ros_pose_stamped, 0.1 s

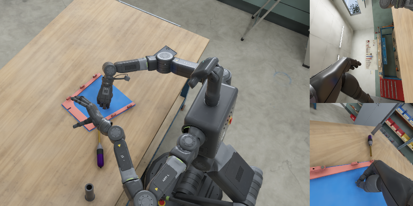R 563 46 18, -1 0 -100, -32 95 1, 0, tips 14 41 125, 17 49 125, 6 44 74, -10 41 66, -21 39 59. L 558 335 327, 88 33 -33, -46 75 -48, 96, tips 15 12 123, 21 -106 124, 4 -107 125, -13 -107 121, -27 -101 104. Base. Camera 1 1030 1631, 17 -57 -80, -89 -44 12
right_pose: {position: {x: 0.5631, y: 0.0458, z: 0.0185}, orientation: {x: 0.161, y: -0.987, z: -0.002, w: 0.003}}
right_gripper: {position: 0.0000}
right_thumb: {thumb_x: 0.0141, thumb_y: 0.0406, thumb_z: 0.1255}
right_index: {index_x: 0.0170, index_y: 0.0491, index_z: 0.1249}
right_middle: {middle_x: 0.0062, middle_y: 0.0437, middle_z: 0.0740}
right_ring: {ring_x: -0.0099, ring_y: 0.0405, ring_z: 0.0656}
right_little: {little_x: -0.0212, little_y: 0.0393, little_z: 0.0594}
left_pose: {position: {x: 0.5582, y: 0.3347, z: 0.3267}, orientation: {x: -0.351, y: 0.737, z: -0.050, w: 0.576}}
left_gripper: {position: 0.0960}
left_thumb: {thumb_x: 0.0152, thumb_y: 0.0124, thumb_z: 0.1230}
left_index: {index_x: 0.0213, index_y: -0.1058, index_z: 0.1242}
left_middle: {middle_x: 0.0038, middle_y: -0.1067, middle_z: 0.1254}
left_ring: {ring_x: -0.0126, ring_y: -0.1067, ring_z: 0.1215}
left_little: {little_x: -0.0273, little_y: -0.1014, little_z: 0.1038}
base: {forward: 0.0000, left: 0.0000, turn_left: 0.000}

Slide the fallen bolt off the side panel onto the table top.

right_pose: {position: {x: 0.5630, y: 0.0394, z: 0.0182}, orientation: {x: 0.164, y: -0.986, z: -0.002, w: 0.004}}
right_thumb: {thumb_x: 0.0153, thumb_y: 0.0437, thumb_z: 0.1247}
right_index: {index_x: 0.0166, index_y: 0.0507, index_z: 0.1252}
right_middle: {middle_x: 0.0062, middle_y: 0.0436, middle_z: 0.0736}
right_ring: {ring_x: -0.0100, ring_y: 0.0406, ring_z: 0.0652}
right_little: {little_x: -0.0210, little_y: 0.0393, little_z: 0.0595}
left_pose: {position: {x: 0.5583, y: 0.3347, z: 0.3267}, orientation: {x: -0.351, y: 0.737, z: -0.050, w: 0.576}}
left_thumb: {thumb_x: 0.0154, thumb_y: 0.0117, thumb_z: 0.1227}
left_index: {index_x: 0.0214, index_y: -0.1057, index_z: 0.1244}
left_middle: {middle_x: 0.0044, middle_y: -0.1068, middle_z: 0.1252}
left_ring: {ring_x: -0.0127, ring_y: -0.1064, ring_z: 0.1213}
left_little: {little_x: -0.0286, little_y: -0.1048, little_z: 0.1024}
base: {forward: -0.0002, left: 0.0001, turn_left: 0.000}
